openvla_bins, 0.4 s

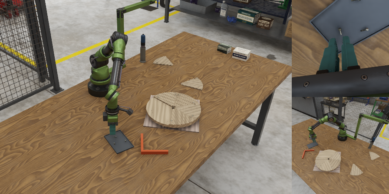R -170 174 1565, -5 82 56, 14 56 -81, 12. Camera 1079, 2 -82 -57

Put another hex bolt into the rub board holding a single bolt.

145 138 136 128 123 124 32
